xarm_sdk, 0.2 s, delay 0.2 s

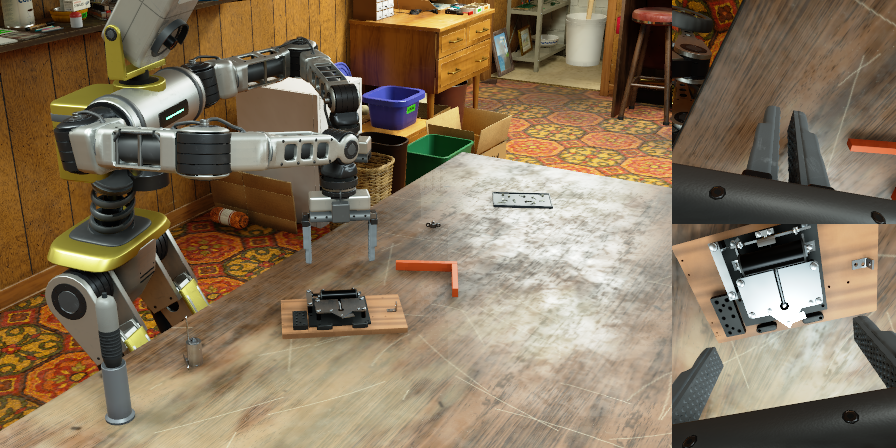R 480 -77 143, 2 -7 -100, 92 39 -1, 108. L 380 259 144, 0 0 -100, 100 9 0, 9. Base. Camera 986 -1554 853, -30 87 -38, 95 32 -2
right.set_servo_cartesian([479.8, -76.6, 143.1, -179.5, 4.3, 113.0])
right.set_gripper_position(831)
left.set_servo_cartesian([380.3, 259.3, 143.6, 179.8, 0.0, 95.3])
left.set_gripper_position(67)
base.move(0.0, 0.0, 0.0)

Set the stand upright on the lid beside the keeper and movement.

right.set_servo_cartesian([479.7, -76.5, 133.1, -179.5, 4.3, 113.1])
left.set_servo_cartesian([380.5, 259.5, 133.7, 179.7, 0.1, 95.2])
left.set_gripper_position(72)
